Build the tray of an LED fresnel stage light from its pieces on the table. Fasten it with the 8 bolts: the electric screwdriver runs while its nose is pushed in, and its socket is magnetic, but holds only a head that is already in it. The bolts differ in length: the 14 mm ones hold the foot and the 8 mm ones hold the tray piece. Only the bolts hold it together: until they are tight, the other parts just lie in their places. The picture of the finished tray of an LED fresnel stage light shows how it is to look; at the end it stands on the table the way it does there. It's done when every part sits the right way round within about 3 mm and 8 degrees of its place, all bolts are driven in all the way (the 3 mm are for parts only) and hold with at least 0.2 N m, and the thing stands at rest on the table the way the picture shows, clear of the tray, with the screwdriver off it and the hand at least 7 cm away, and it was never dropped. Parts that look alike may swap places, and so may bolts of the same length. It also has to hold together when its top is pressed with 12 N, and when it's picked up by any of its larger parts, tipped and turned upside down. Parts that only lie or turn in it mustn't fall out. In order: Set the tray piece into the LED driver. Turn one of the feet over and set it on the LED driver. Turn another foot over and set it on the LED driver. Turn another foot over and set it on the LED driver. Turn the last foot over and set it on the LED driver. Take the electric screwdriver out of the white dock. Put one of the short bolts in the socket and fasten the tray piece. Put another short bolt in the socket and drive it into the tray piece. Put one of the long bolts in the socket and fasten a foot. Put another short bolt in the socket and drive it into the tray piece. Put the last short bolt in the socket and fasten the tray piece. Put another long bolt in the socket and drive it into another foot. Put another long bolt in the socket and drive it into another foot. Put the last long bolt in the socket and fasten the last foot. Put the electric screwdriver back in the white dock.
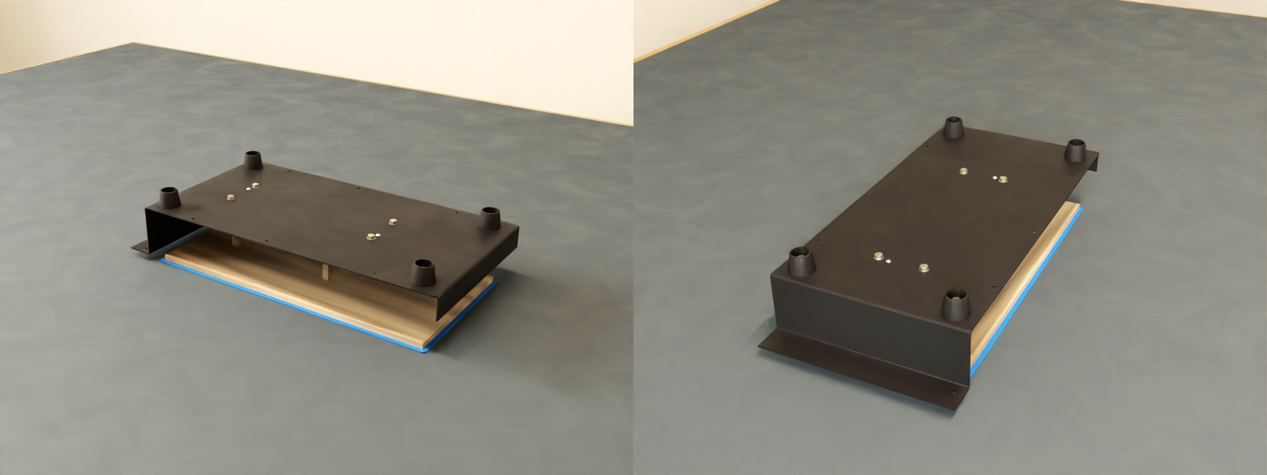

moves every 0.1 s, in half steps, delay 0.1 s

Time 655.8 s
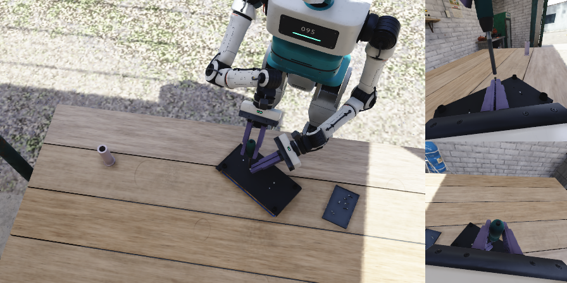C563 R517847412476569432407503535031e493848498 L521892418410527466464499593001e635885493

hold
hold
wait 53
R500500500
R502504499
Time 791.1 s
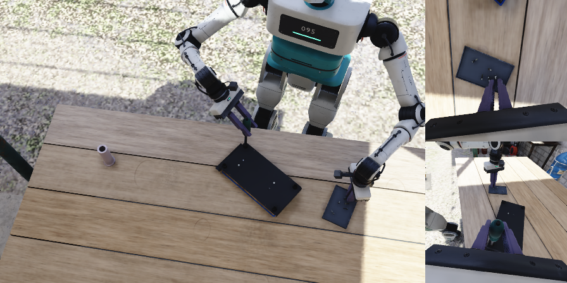C563 R523864446561569460444501417031e463851538 L614912397500600499497501600009e664854452

R500476500 L499516498500504500503
R500464500 L499514498500500500496
R501464502 L501510502500500500500
R500474500 L501510502
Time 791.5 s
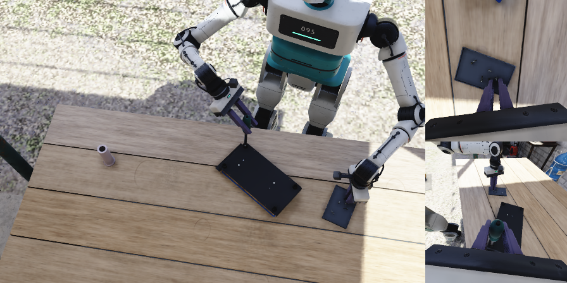C563 R523858446561569460444501417031e462849535 L614914397500600499498501600012e664854453

R499486498 L501508502500500500504
L501508502
R500500500
L500502500500500500493
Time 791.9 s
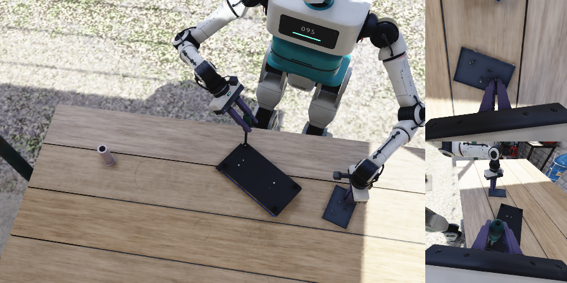C563 R523856446561569460444501417031e462848535 L614915397500600499498501600006e664855453

hold
hold
hold
hold
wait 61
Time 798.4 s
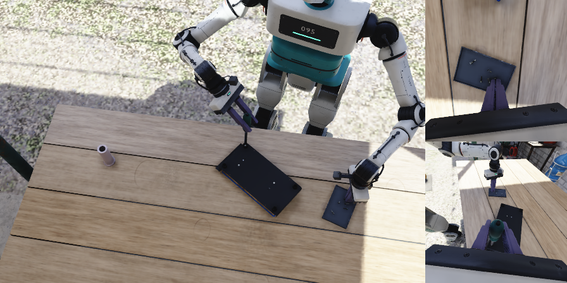C563 R523856446561569460444501417031e462848535 L614915397500600499498501600001e664855453

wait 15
L500500500
R503496487503508501500 L496480502
R507492470506520504500 L488454504
R508486458507530505500 L466440508496496513500
R506484454508536507500 L440440514490492530500
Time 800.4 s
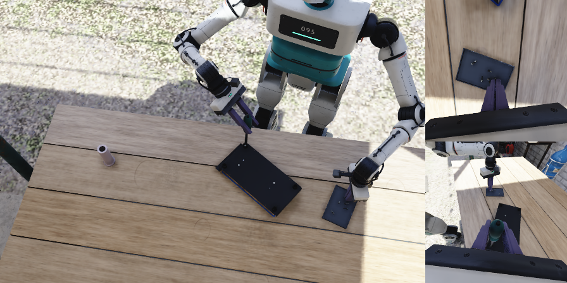C563 R524855441555571457436503423031e463847529 L612909397498600498498502600001e664854452

R505482453507540505500 L425446520489490537500
R503482449505542506500 L418448519488488539500
R502482450504544504500 L412452522489488541500e508520525
R500480451502546504500 L409454523489490541500
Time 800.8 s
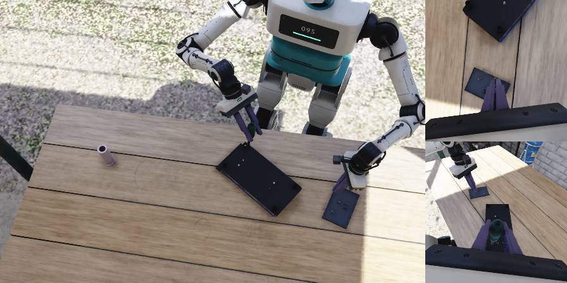C563 R525852430537576446416503446031e468843518 L596897401472595488488509599001e667858457

R497478454502546504500 L404460523490492543500
R496478457501544502500 L402468523492490542500
R496478462498544501500 L401476521492490542500
R495480467495544503500 L401482521491490545500
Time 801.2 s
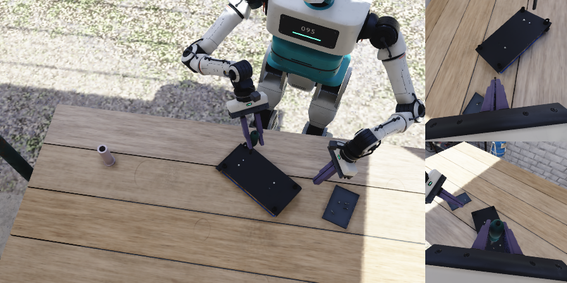C563 R524848420516577438403502478031e474838507 L575889406446581479478510597001e663866464

R494478470492544502500 L398490524491492545500
R494480474492544502500 L396496525493492544500
R495484480491542500500 L394502524493494544500e442556576
R495488487491540500500 L395510524492494542500
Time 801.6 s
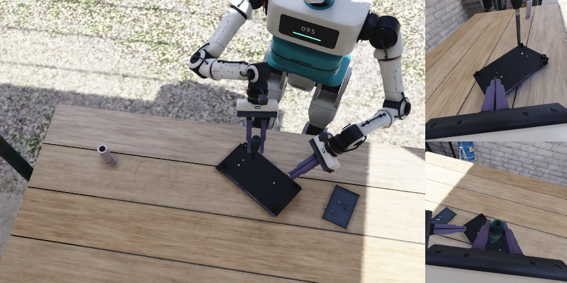C563 R523844413493574433401500511031e482836499 L552888411424558471469507595001e654877478

R497494490491534500500 L403514522495494538500
R501502493491528500500 L414514521495496534500
R501514493494516501500 L430514517496496527500
R503522492 L446512514497498521500
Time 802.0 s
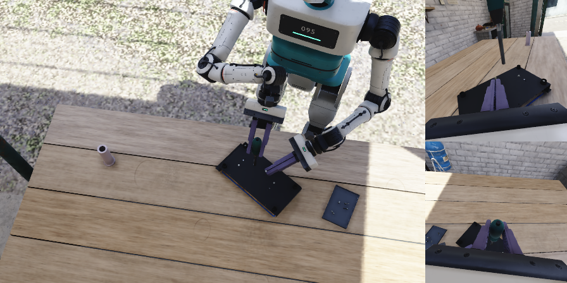C563 R522843411476569432406502535031e487836495 L532891416412534466464501593001e643883490

R502518495 L468506507499500512500
L490504503500500504500
hold
hold
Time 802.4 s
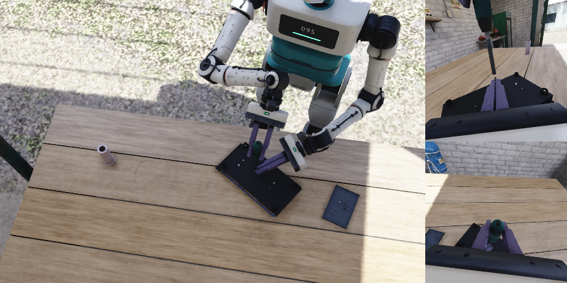C563 R522846410476569432406502535031e488837496 L526892417410527465464499593001e641884491

hold
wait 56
R501502502
R504508504
R506512504
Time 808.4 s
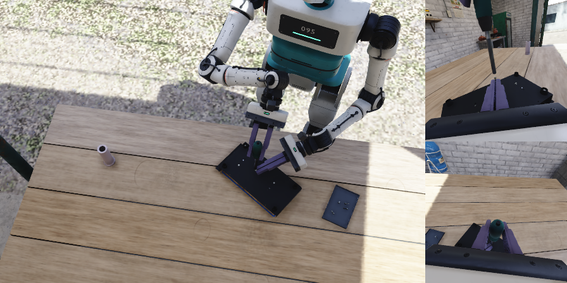C563 R522847410476569432406502535031e488838496 L526892417410527465464499593001e641884491

R503512501 L500498500
R500510500
R498506501
R498502501
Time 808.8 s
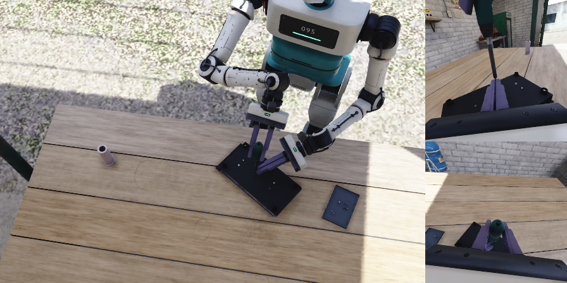C563 R523849411476569431406502535031e488839497 L526892417410527465464499593001e641884491

hold
hold
L500498500
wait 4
R502502499502496499500
R505502497502480499500
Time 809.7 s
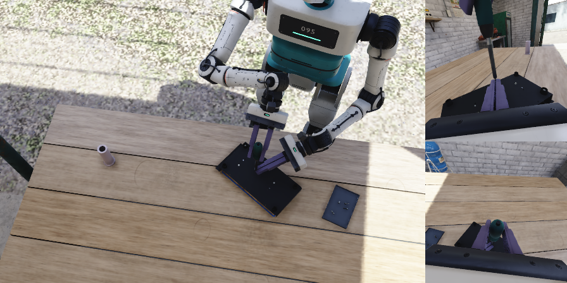C563 R523849410477569431406502534031e487839497 L526892417410527465464499593001e641884491

R508502498500468500500
R509500500500464500500
R509500500500464500500
R509502500500462500500
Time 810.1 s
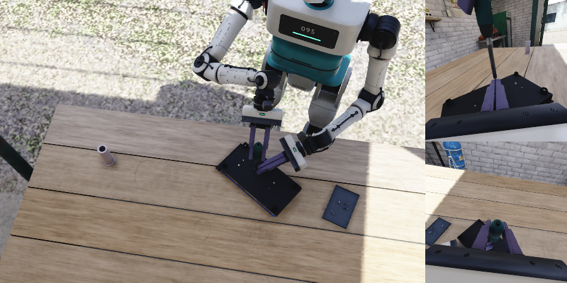C563 R525850410495569428400502509031e480841502 L526892417410527465464499593001e641884491

R509502500500462500500
R510500502500464500500
R510498502500464500500
R508500503500464500500
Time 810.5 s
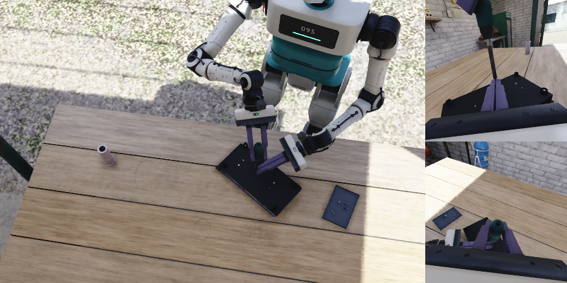C563 R527850410513569428401502484031e476841507 L526892417410527465464499593001e641884491

R508500503502464499500
R508500503500464500500
R508500503500464500500
R507500505500464500500
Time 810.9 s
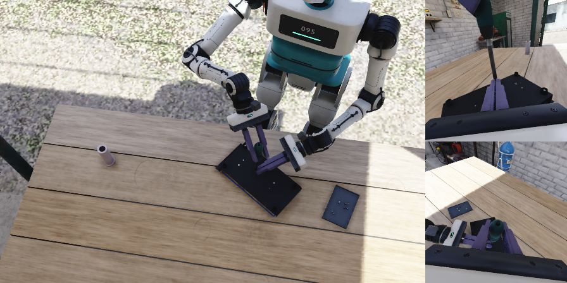C563 R529850411535569436411502454031e472840511 L526892417410527465464499593001e641884491

R507500505500464500500
R507500505500464500500
R507502505500464500500
R507502505501464502500
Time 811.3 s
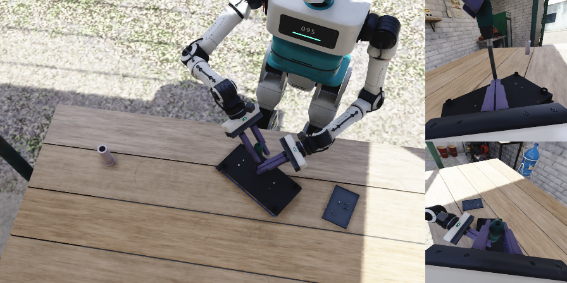C563 R531850412551569448427502431031e471838510 L526892417410527465464499593001e641884491

R505500506500470500500
R502500504500484500500
hold
hold
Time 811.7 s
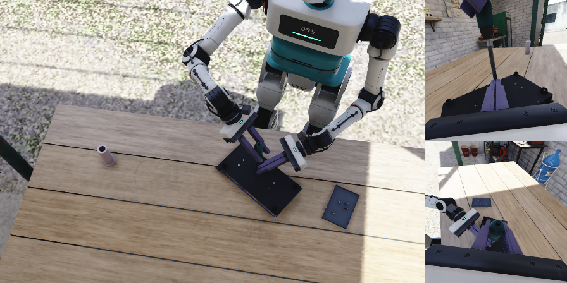C563 R531850413558569456438502422031e472837508 L526892417410527465464499593001e641884491

R500500500
Re517520494
hold
hold
hold
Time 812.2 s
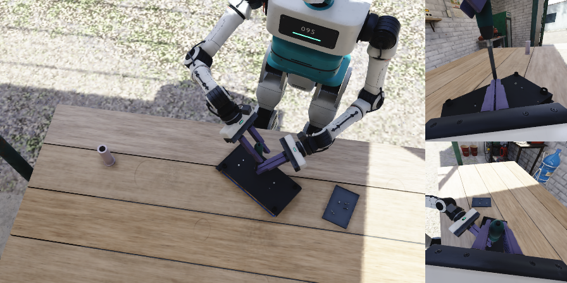C563 R531850413558569456438502422031e474840507 L526892417410527465464499593001e641884491

hold
hold
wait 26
L500500500500500500514
L500500500500500500510
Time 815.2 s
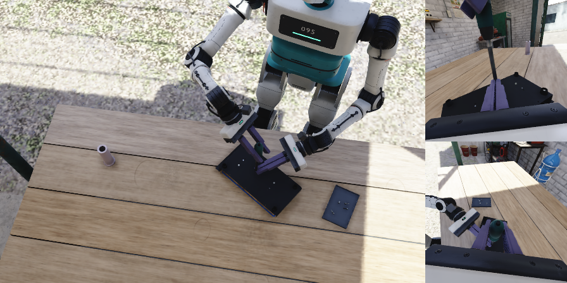C563 R531850413558569456437502422031e474840507 L526892417410527465464499593001e641884491

hold
hold
R499496503500502500500 L506498504
R494492510500506500500 L531492513
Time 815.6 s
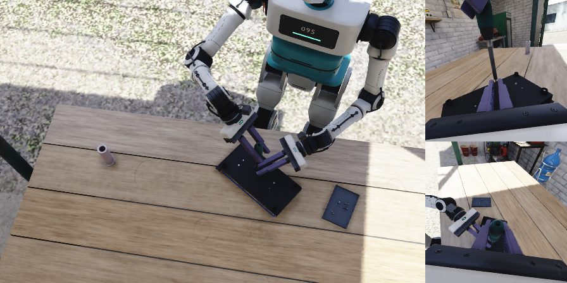C563 R531850413557569455437502422031e474840507 L527892417410527465464499593011e641884491

R488490520500508500500 L556488521494502496500
R483494529500512500500 L562492520474510484500
R481504534500514500500 L556498514456518471500
R478514540500518500500 L548502507442524460500
